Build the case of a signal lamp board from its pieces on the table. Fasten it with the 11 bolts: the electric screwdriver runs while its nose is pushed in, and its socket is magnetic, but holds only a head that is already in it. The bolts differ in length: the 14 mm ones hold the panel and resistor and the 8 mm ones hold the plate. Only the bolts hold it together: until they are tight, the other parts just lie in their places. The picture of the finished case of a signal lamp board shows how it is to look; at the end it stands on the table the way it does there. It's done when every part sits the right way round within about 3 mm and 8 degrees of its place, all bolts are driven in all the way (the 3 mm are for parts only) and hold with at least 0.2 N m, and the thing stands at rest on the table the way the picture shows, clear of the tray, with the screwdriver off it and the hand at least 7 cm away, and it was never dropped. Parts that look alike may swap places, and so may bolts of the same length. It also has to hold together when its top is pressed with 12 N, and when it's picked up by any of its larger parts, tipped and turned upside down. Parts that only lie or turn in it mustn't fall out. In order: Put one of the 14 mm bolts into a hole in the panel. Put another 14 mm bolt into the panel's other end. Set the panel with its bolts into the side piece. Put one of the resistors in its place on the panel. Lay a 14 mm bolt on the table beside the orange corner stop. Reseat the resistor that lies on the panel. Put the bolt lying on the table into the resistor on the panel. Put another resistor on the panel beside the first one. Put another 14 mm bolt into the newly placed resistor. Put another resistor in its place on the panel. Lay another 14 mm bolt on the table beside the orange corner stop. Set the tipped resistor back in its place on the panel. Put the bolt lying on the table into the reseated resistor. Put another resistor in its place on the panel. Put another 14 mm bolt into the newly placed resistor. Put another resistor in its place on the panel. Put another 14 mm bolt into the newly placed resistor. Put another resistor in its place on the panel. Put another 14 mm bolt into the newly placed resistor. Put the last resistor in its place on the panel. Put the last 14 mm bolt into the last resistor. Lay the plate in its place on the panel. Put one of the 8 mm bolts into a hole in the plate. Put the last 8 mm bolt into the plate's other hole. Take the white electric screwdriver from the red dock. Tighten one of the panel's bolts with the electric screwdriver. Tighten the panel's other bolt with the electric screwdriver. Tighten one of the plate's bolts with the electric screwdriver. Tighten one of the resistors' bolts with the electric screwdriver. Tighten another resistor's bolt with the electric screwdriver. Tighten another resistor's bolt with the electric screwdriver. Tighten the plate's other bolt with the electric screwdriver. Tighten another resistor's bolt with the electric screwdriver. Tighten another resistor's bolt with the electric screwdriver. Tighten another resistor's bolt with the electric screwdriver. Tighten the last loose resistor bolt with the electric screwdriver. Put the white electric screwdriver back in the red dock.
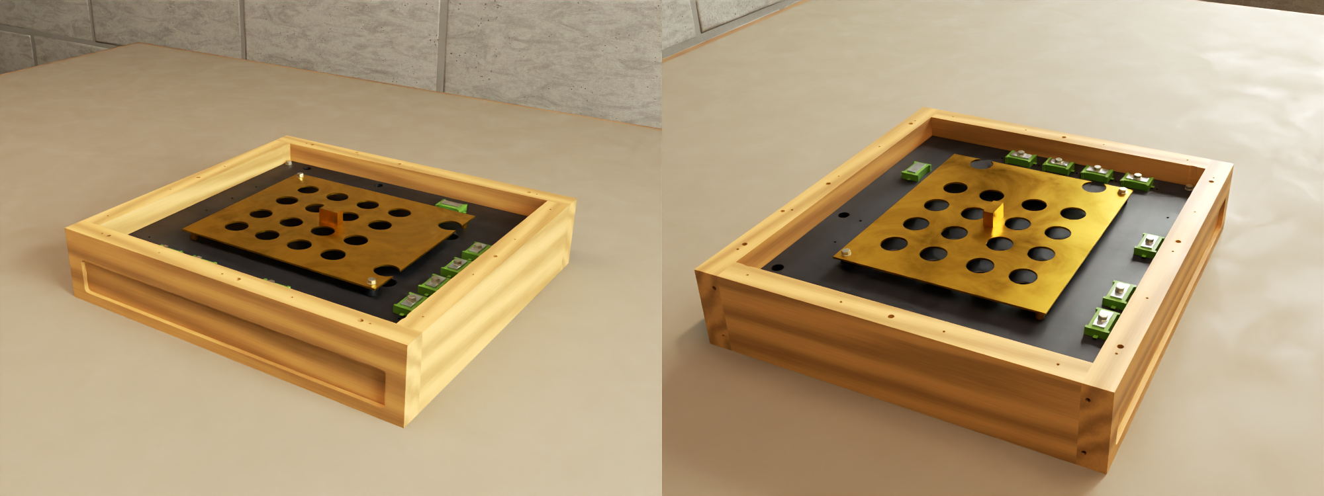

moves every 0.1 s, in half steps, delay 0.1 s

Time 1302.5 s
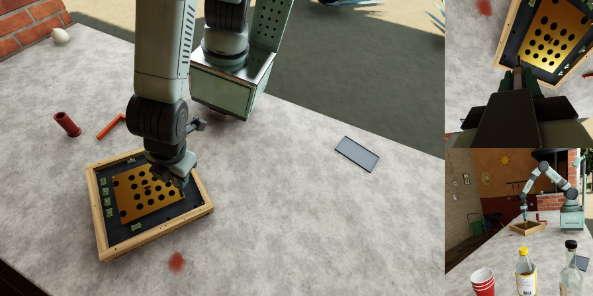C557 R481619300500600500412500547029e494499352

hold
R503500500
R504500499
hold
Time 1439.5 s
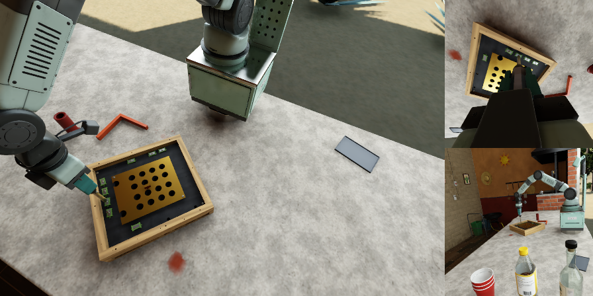C557 R427619295500600500412500547029e466515350

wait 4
R500500500
hold
R500502500
R500502500
hold
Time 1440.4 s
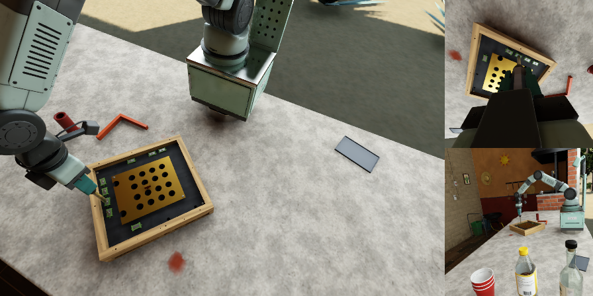C557 R427619295499600500412500547029e466515350

R500502500
R499500499
hold
R501498499
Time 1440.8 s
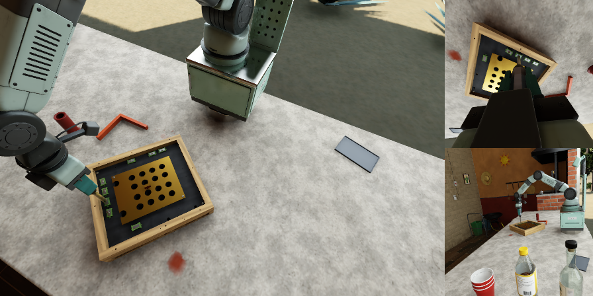C557 R426620295500600500412500547029e466516350

R503502500
hold
R500502503
hold
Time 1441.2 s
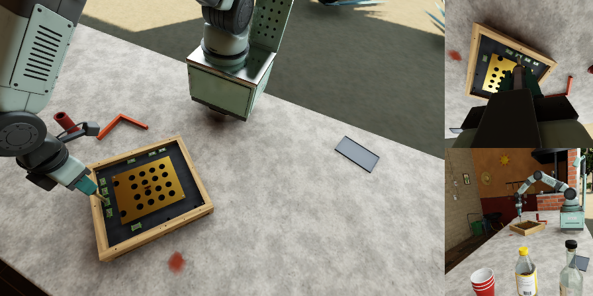C557 R427620295499600500412499547029e466516350

R499500501
hold
R499500501
hold
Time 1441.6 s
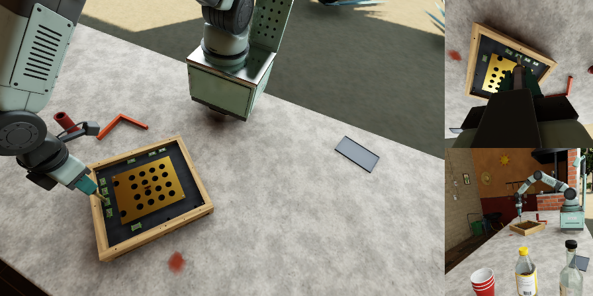C557 R427620295500600500412500547029e466516350

R500500500
hold
hold
R500502500
